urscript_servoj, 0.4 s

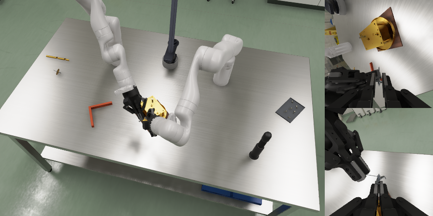R joints 3 30 -31 122 -2 -10 -11, 521 -23 176, 49 50 -72, 31 -87 -39, 1. L joints 14 59 4 47 -41 100 -126, 553 27 197, -50 -50 -71, 70 25 -67, 13. Camera 1139 258 1235, -54 -15 -83, -25 97 -1
servoj([0.0572, 0.5162, -0.5364, 2.1309, -0.0415, -0.1825, -0.1894]) # right
rq_move(251) # right
servoj([0.2513, 1.0265, 0.0782, 0.8257, -0.7079, 1.7530, -2.1950]) # left
rq_move(216) # left

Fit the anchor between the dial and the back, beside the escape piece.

rq_move(255) # right
servoj([0.2544, 1.0252, 0.0781, 0.8385, -0.7077, 1.7426, -2.1898]) # left
rq_move(255) # left
